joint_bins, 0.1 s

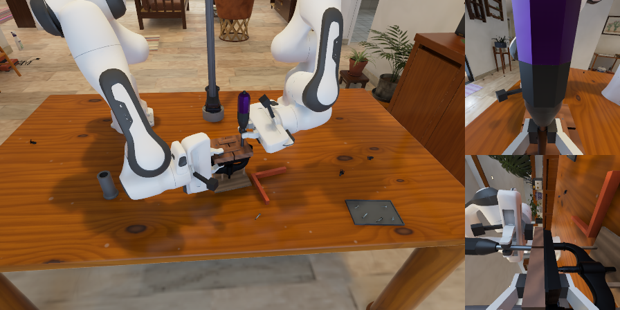R joints 3 40 19 118 79 81 -65, 471 15 133, -40 92 0, 0 0 -100, 34. L joints -5 5 20 156 116 74 22, 436 91 205, 25 -96 -9, -96 -26 9, 10. Camera 1118 3 669, -78 6 -63, 7 100 1

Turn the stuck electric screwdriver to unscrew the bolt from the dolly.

128 128 128 128 128 128 128 0 130 125 130 131 140 126 126 0
